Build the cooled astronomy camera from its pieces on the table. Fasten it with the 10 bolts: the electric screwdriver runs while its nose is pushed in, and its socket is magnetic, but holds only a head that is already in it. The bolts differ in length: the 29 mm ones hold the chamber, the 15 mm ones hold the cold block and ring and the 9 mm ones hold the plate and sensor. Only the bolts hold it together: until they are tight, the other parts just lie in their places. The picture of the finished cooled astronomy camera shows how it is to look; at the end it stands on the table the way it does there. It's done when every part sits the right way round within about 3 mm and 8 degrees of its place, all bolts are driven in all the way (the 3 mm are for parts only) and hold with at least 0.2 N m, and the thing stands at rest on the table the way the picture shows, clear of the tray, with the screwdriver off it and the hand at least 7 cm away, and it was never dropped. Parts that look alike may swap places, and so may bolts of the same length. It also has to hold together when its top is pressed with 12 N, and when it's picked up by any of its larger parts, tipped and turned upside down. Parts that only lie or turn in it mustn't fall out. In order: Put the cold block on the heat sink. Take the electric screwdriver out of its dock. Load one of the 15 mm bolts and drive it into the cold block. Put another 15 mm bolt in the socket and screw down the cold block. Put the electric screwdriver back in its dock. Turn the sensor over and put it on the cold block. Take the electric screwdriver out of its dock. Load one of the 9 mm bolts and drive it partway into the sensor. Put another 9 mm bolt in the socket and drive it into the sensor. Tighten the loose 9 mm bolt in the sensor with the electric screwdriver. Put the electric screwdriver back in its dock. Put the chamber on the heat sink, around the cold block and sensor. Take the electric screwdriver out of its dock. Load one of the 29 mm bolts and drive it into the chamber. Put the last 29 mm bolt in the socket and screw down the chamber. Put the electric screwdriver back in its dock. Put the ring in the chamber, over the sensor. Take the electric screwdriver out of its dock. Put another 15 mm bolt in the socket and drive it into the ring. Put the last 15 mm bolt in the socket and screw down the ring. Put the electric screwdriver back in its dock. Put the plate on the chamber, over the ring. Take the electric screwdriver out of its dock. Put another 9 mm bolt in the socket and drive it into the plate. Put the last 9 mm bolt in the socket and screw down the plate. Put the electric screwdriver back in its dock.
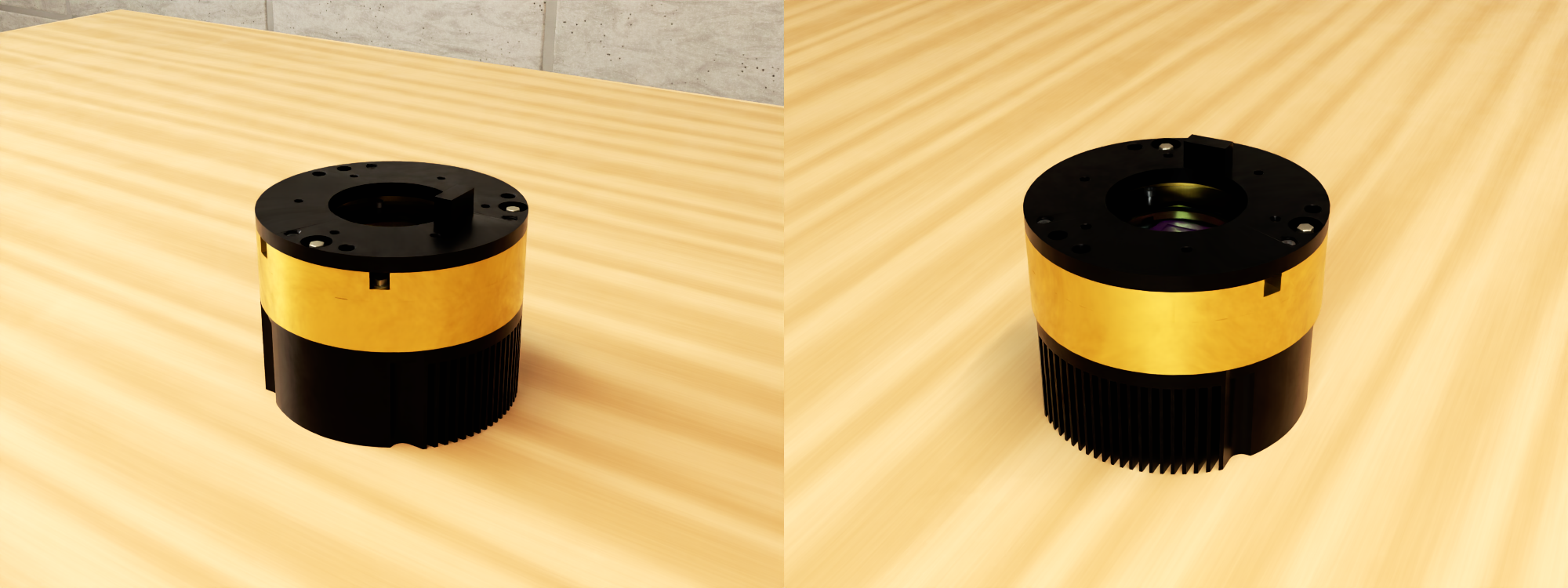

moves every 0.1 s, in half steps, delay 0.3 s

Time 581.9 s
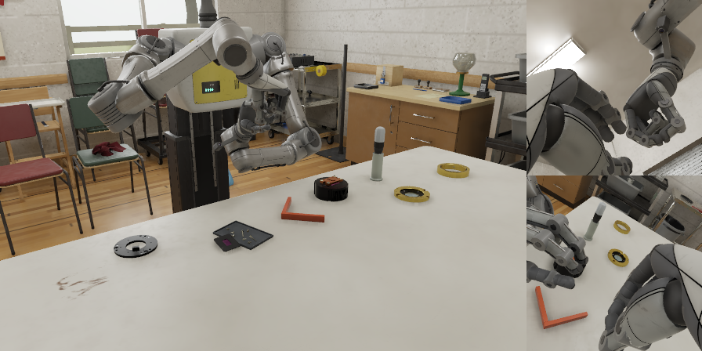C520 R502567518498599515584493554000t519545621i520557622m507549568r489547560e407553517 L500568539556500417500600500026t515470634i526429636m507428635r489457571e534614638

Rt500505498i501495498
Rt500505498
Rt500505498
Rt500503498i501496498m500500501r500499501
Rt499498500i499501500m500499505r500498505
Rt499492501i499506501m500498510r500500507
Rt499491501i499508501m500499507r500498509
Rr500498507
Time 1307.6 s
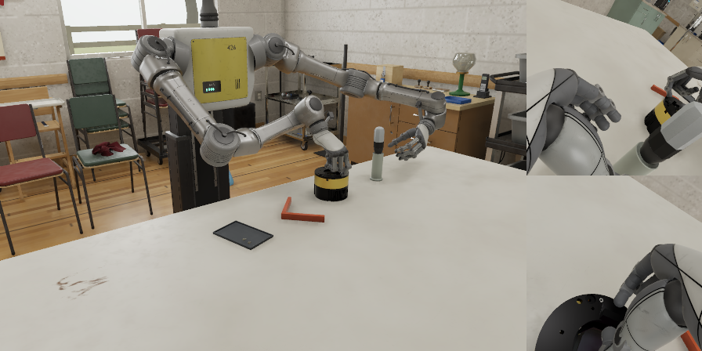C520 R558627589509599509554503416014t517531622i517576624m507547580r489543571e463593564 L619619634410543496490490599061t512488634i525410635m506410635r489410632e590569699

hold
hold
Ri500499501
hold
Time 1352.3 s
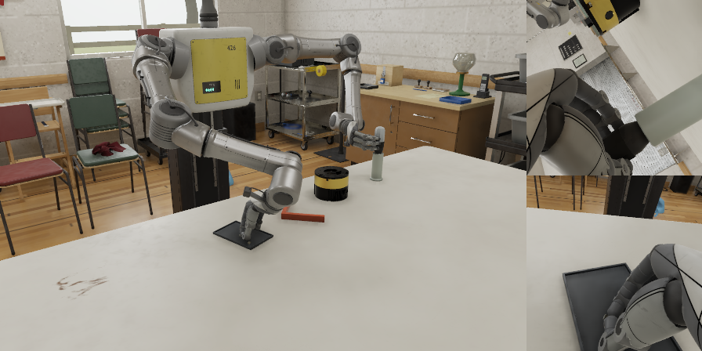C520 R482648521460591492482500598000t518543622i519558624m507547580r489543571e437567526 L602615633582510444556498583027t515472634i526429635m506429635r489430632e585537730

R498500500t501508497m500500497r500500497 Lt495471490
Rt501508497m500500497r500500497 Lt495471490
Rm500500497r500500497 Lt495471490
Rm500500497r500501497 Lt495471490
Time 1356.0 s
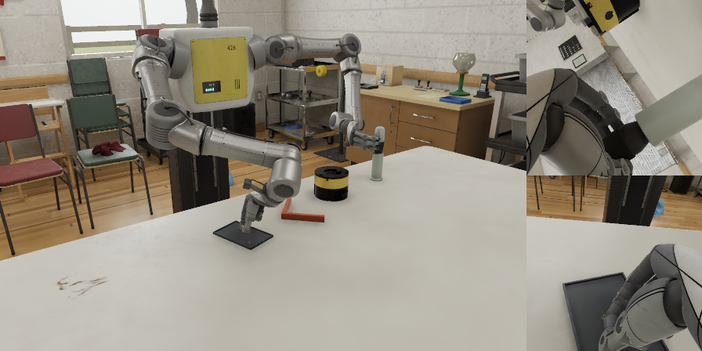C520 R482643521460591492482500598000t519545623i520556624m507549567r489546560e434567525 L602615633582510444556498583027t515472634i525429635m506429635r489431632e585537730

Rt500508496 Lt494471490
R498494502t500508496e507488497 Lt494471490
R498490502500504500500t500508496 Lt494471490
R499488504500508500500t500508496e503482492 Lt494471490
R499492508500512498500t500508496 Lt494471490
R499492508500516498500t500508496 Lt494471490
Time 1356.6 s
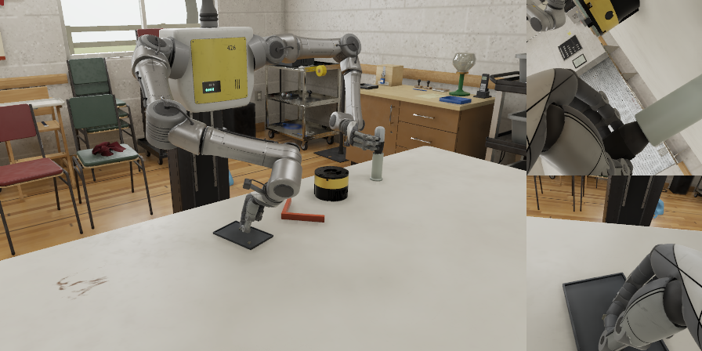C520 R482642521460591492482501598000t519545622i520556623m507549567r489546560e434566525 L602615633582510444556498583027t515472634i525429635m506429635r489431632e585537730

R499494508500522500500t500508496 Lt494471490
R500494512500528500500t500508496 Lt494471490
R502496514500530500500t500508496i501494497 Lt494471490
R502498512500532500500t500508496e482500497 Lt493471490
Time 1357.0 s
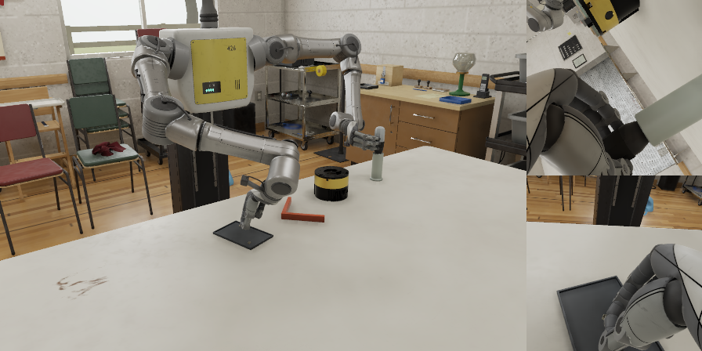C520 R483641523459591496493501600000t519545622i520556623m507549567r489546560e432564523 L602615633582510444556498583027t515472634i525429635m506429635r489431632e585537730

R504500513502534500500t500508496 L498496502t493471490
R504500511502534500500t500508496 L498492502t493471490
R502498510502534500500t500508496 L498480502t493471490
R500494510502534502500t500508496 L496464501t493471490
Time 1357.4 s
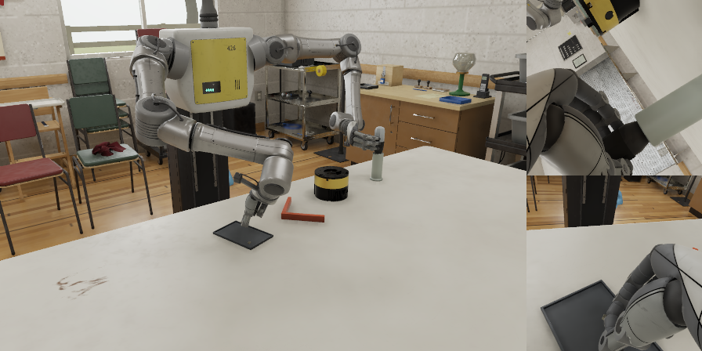C520 R484640526459591505515501599000t519545622i520556623m507549567r489546560e427564522 L602615633582510444556498583027t515472634i525429635m506429635r489431632e585536730

R501492508504532503500t500508496 L496446501t493471490
R503492507506532501500t500508496 L498430502t493471490
R505494505506532501500t500508496 L498418502t493471490
R504492503506534503500t500508496 L496412501t493471490
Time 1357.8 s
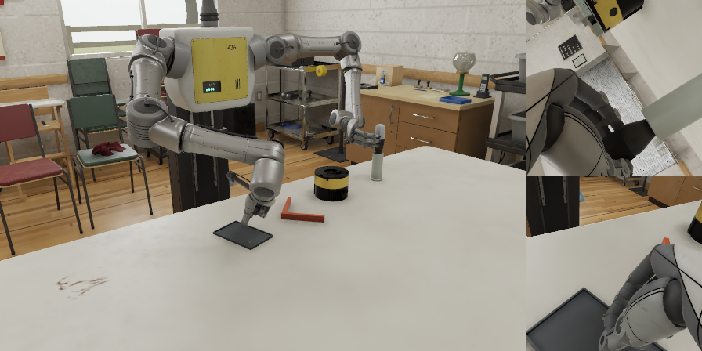C520 R485640529460590517539500592000t519545622i520556623m507549567r489546560e421565521 L602610633582510444556498583027t515473634i525429635m506430635r489431632e585530730

R504488501505534505500t500508496 L490416496496498499500t493471490
R504488503508532503500t500508496 L484426487494498501500t493471490
R504486501508532503500t500508496 L468444469488498502500t493471490
R504486499508532503500t500508496 L453462452481498505500t493471490
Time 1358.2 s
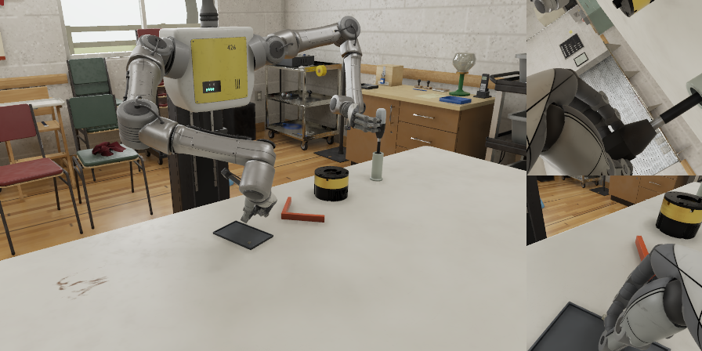C520 R486638530463588528558498582000t519545622i520556623m507549567r489546560e417566521 L602596634582510444556498583027t515473634i525429635m506430635r489431632e583517731

R506486499509532505500t500508496 L438480440476498509500t493470490i498516495
R505484497510532504500t500508496 L428492430472496510500t493470490e529622482
R503482494510532504500t500508496 L425498424472496512500t493470490
R503480492510530504500t500508496 L423498421474498512500t493470490
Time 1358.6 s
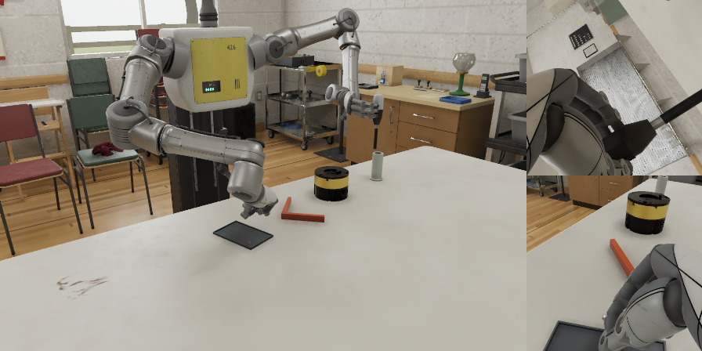C520 R488635530469585543577497563000t519545622i520556623m507549567r489546560e410566521 L595583626583508445554508584027t515473634i525430635m506430635r489431632e584518730

R503480492512530504500t500508496 L423498423474498512500t493470490
R501480492514532504500t500508496 L422496425476498512500t493470490
R502478490513532506500t500508496 L422494425478500513500t493470490e490644424
R500476488514530504500t500508496 L422496425477500515500t493470490
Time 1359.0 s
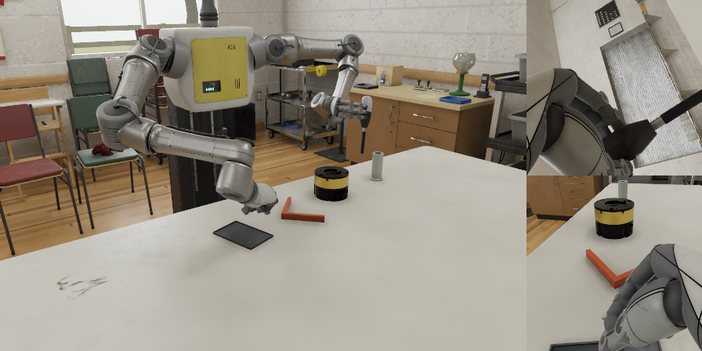C520 R490632530476581553588496546000t519545622i520556623m507549567r489546560e405566521 L582583612584505447550527582027t515473634i525430635m506430635r489431632e588542725

R498476486514530504500t500508496 L424496426479500515500t493470490i498515495e472624407
R498476486514530504500t500508496 L424496426482502513500t493470490
R498474484516530504500t500508496 L422498425484504514500t493470490
R499472482516528502500t500508496e478490499 L422500427483504516500t493470490e451588399
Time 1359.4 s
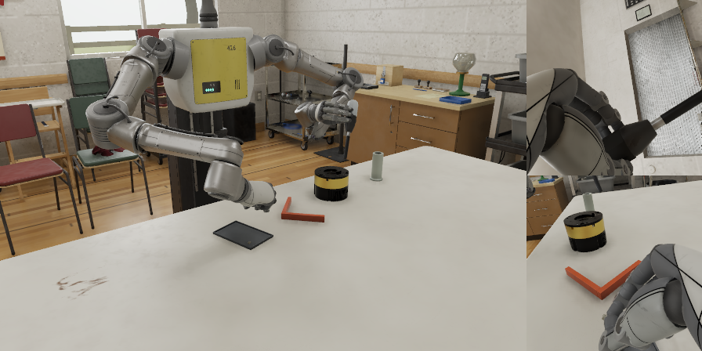C520 R491627527488574567597496522000t519545622i520556623m507549567r489546560e397565521 L564583593585505448544548576027t515473634i525430635m506430635r489431632e583580705

R499470480516528502500t500508496 L422500429485504516500t493470490
R499470482516530502500t500508496 L422500427486504514500t493470490e445562400
R497470479518530503500t500508496 L424498426488506514500t493470490
R495470479518528503500t500508496 L426496426488508514500t493470490
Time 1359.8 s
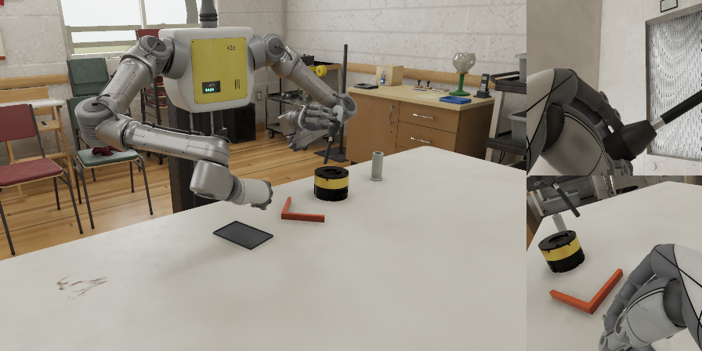C520 R492621524501566575600498500000t519545622i520556623m507549567r489546560e391562520 L548583577584507446539561568027t515473634i525430635m506430635r489431632e572600684

R497468477518526503500t500508496 L428496428490508515500t493470490e447528413
R497466477518528503500t500508496 L428496428492510513500t493470490m500509497
R497470477518526503500t500508496 L433498435492510513500t493470490
R495472479516522500500t500508496 L440498444492510511500t493470490e457510437
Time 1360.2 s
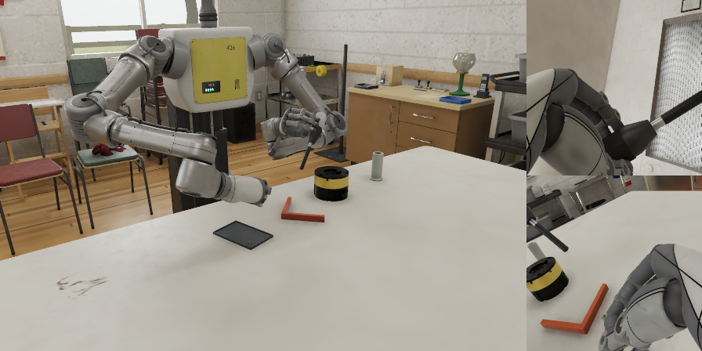C520 R492614519516556582598502479000t519545622i520556623m507549567r489546560e385560521 L532583560581510442535571561027t515473634i525430635m506430635r489431632e559610664

R495474483514520500500t500508496 L452498456495508509500t493470490
R496476487512516500500t500508496 L468498469497506506500t493470490
R498482490508512501500t500508496 L484498485t493470490
R499486494506508501500t500508496 L494498497t493470490
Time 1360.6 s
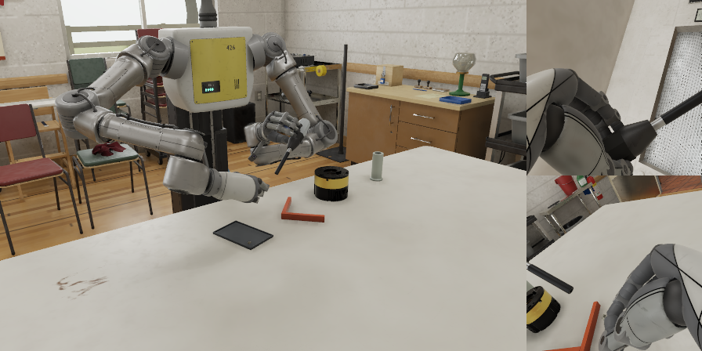C520 R492608513530545584592507463000t519545622i520556623m507549567r489546560e380558522 L518583546576513436532578554027t515473634i525430635m507430635r489431632e549613650

R500492498504504501500t500508496 L500498502500502502500t493470490
Rt500508496 Lt493470490
Rt500508496 Lt493470490
Rt500508496 Lt493470490
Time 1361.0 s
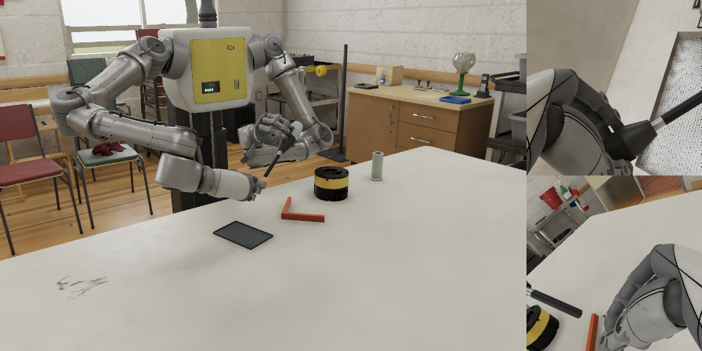C520 R492604511537540584589510456000t519545622i520556623m507549567r489546560e378557522 L515584543575514435531578554027t515473634i525430635m507430635r489431632e547613648

Rt500508496 Lt493470490
Rt500508496 Lt493470490
Rt500508496 Lt493470490
Rt500508496 Lt493470489
Rt500508496 Lt493470489
Rt500508496 Lt493470490
Rt500508496 Lt493469489
Rt500508496 Lt493469489
Rt500508496 Lt493469489
Rt500508496 Lt493469489
Rt500508496 Lt493469489
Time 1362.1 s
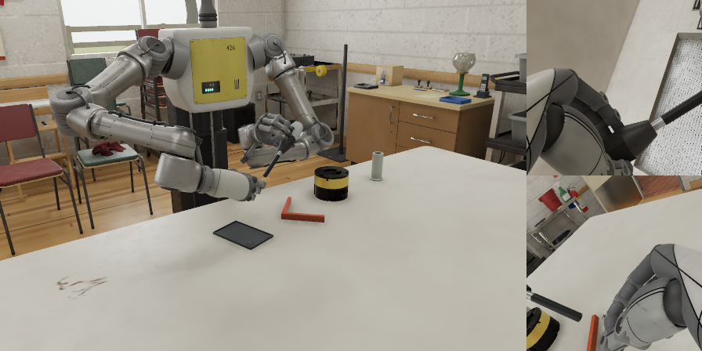C520 R492605511537540584589511456000t519545622i520556623m507549567r489546560e378557522 L515584543574515435531579553027t515474634i525430635m507430635r489431632e547613648

Rt500508496 Lt493469489
Rt500508496 Lt493469489
Rt500508496 Lt493469489
Rt500508496 Lt493469489
Rt500508496 L498494502500500498500t493469489
Rt500508496 L494490497501502494500t493469489
Rt500508496 L489484492504502488500t493469489
Rt500508496 L482476483509504483500t493469489
Rt500508496 L475470476512506478500t493469489e510476461
Rt500508496 L470464473512508474500t493469489
Rt500508496 L470466473512506474500t493470489
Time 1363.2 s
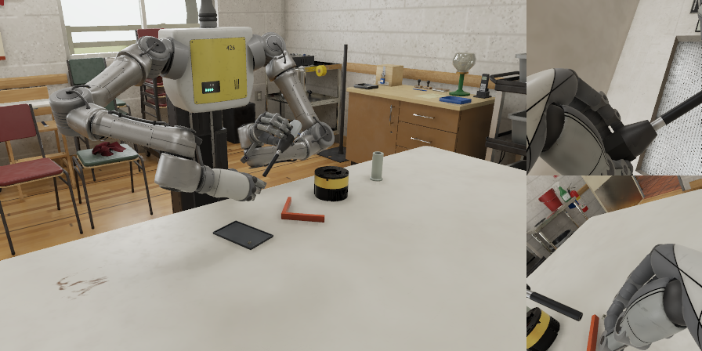C520 R492605511537540584589511456000t519545622i520556623m507549567r489546560e378557522 L513582541574512434536575555027t515474634i525430635m507430635r489431632e547611645

Rt500508496 L474470474509506479500t493470489
R499496504t500508496 L479478479507506483500t493470490
Rt500509496 L486492486504504490500t493470490
Rt500509496 L491502493503502496500t493470490i499514495
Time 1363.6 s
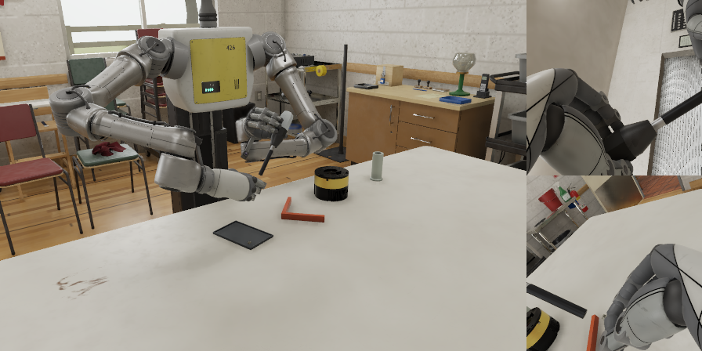C520 R492605511537540584589511456000t519545622i520556623m507549567r489546560e378557522 L507575534573504432552562559027t515474633i525430635m507430635r489431632e548606636

Rt500508496 L496502497t493470490
Rt500508496 L498500502t493470490
Rt500508496 L499500504t493469490
Rt500509496 Lt493469490m499508497
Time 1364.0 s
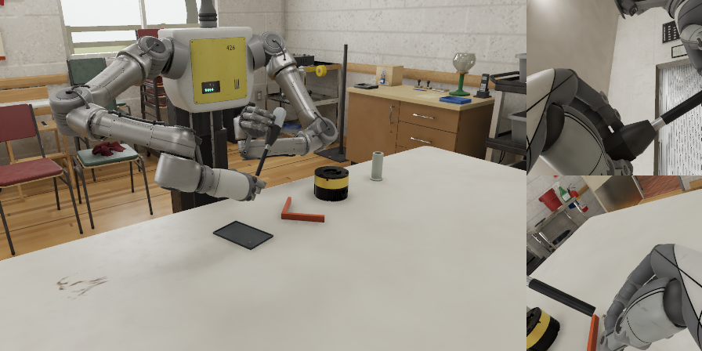C520 R492604511537540584589511456000t519545622i520556623m507549567r489546560e378557522 L504574530572502430557557560027t515474633i525430635m507430635r489431632e548605633

Rt500509496 Lt493469490i498513496
Rt500509496 Lt493469490
Rt500509496 Lt493469490
Rt500508495 Lt493469490
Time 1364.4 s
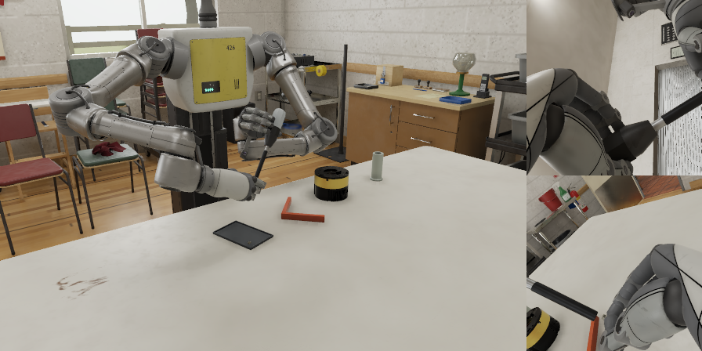C520 R492604511537540584589511456000t519545622i520556623m507549567r489546560e378556522 L504574530572502430557557560027t515474633i526431635m507431635r489431632e548605634

Rt500508495 Lt493469490
Rt500509496 Lt493469490
Rt500509496i501495498 Lt493469490
Rt500509496 Lt493469490
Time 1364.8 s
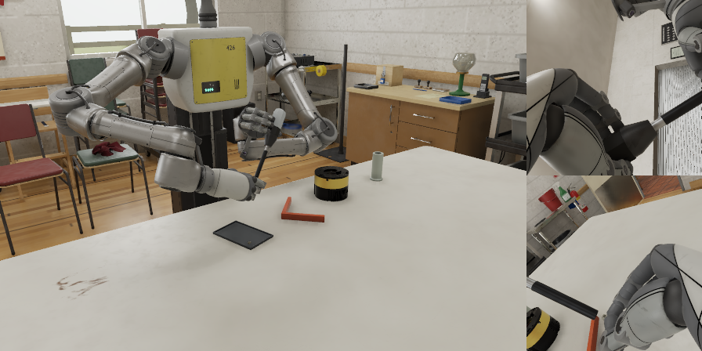C520 R492604511537540584589511456000t519545622i520556623m507549567r489546560e378557522 L504574530572502430557557560027t515474634i525430635m506430635r489431632e548605634

Rt500509496 Lt493469490
Rt500509496 Lt493469490
Rt500509496 L500498500t493469490
Rt500509495 L500498498t493469490
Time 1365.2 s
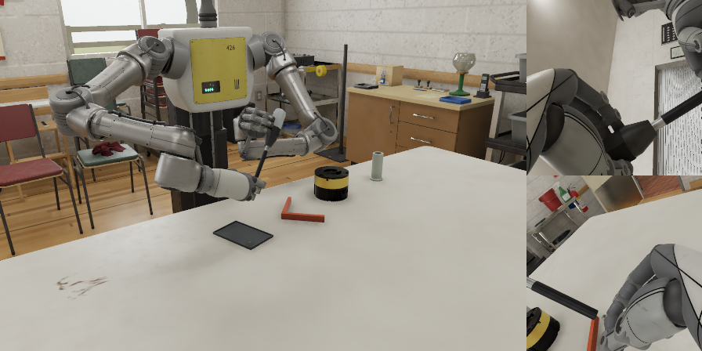C520 R492604511537540584589511456000t519545622i520556623m507549567r489546560e378557522 L504574530572502430557557560027t515474634i525430635m506430635r489431632e548605634

Rt500508495 L500500498t493469490
Rt500508495 L500500500t493469490r500506498
Rt500509496 L500500502t493469490
Rt500509496 L500500502t493469490
Rt500509496 L500500500t493469490r500505498
